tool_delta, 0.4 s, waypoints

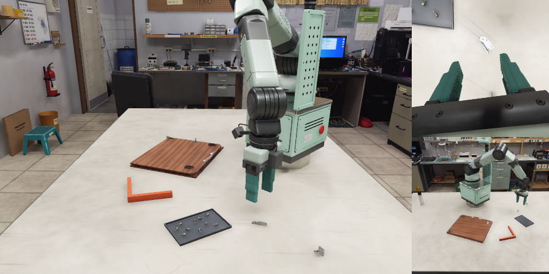R 137 383 692, 0 100 0, 67 1 74, 59. Camera 487, 0 33 94, 100 -1 0

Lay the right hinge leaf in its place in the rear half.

R499503521500500485478
